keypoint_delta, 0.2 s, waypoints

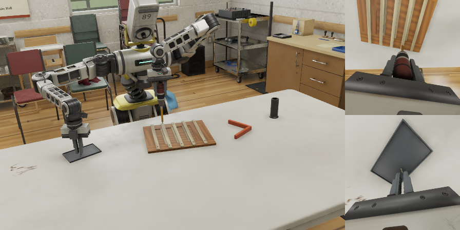R -443 701 1290, -1 100 0, 100 1 -2, 7. L -86 547 1548, 0 100 -1, -99 0 -14, 36. Base. Camera 734, -2 39 92, 100 5 0

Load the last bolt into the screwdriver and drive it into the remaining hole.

R499508500497500500507500500 L501500500534500505462500495 B500500500
